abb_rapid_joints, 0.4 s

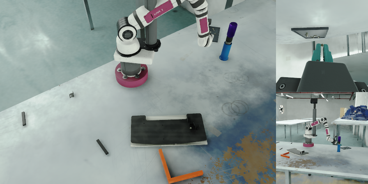R joints -112 58 107 89 68 5, -352 361 56, -89 7 -44, -13 -98 12, 6. Camera 812 264 857, -63 -18 -76, -21 98 -6
MoveAbsJ [-111.5,57.6,107.3,88.8,68.3,4.9], vmax, fine, tool0;
g_MoveTo 6.2;

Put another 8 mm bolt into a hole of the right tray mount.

MoveAbsJ [-101.3,50.2,111.9,65.8,64.8,27.5], vmax, fine, tool0;
g_MoveTo 0.2;
